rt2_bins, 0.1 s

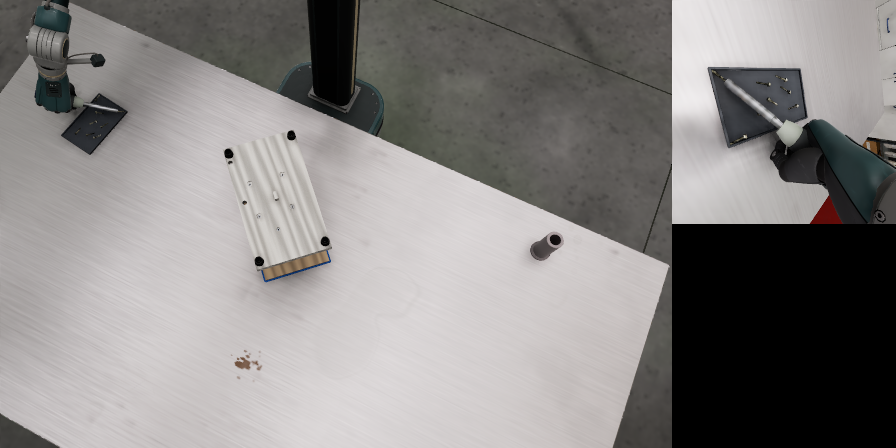R 514 -477 14, -22 -47 -86, 85 34 -40, 0, tips 35 64 102, 20 38 68, 5 37 68, -9 32 63, -22 31 61. Base. Camera 885 477 1310, -28 -13 -95, -44 90 1

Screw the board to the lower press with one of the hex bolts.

0 130 128 127 132 118 134 255 128 128 128 128 128 128 128 128 128 128 128 128 128 128 128 128 128 128
